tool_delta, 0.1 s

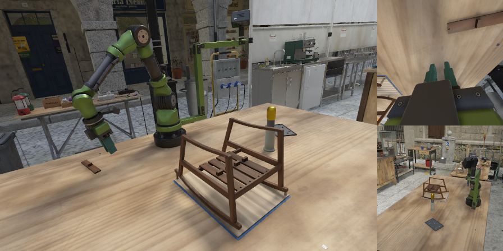R -342 324 686, 16 97 18, -74 0 67, 22. Camera 416, -3 35 94, 100 9 0

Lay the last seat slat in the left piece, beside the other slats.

R527544507500500500500
